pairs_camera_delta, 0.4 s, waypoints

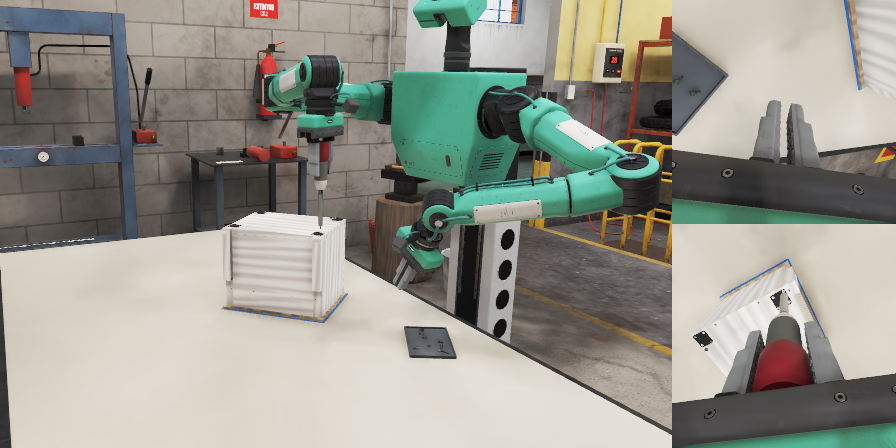R -34 -120 1354, -1 97 24, -56 19 -80, 36. L 146 130 1384, -32 76 57, -51 -64 57, 7. Base. Camera 559, 2 -97 -24

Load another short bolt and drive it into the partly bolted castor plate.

R: position x=+0 y=-1 z=+0 rotation rx=+0.0 ry=+0.2 rz=+0.0 grip=-9 | L: position x=+22 y=+41 z=-37 rotation rx=-20.4 ry=+29.0 rz=+7.6 grip=+2 | base forward=+0 left=+0 turn_left=+0.0
